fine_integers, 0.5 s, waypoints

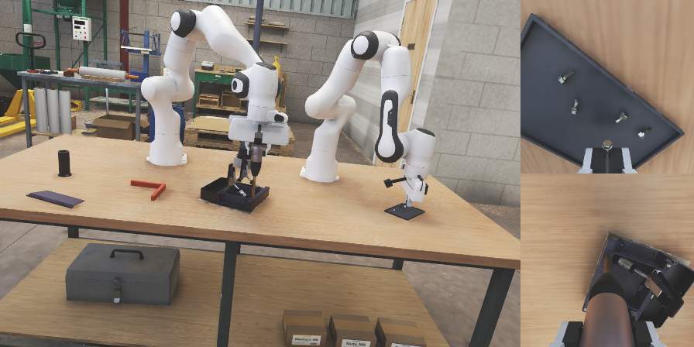R 532 53 212, 1 0 -100, -1 -100 0, 37. L 381 661 36, 0 0 -100, -99 11 0, 2. Camera 1781 46 527, -95 2 -30, -1 99 10
53191,5341,21194,-31396,227,-199,3701,38139,66141,3564,20895,-23448,-46,223

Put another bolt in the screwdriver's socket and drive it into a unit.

53191,5341,21394,-31412,225,-179,2717,38416,65018,4298,20809,-23336,150,0
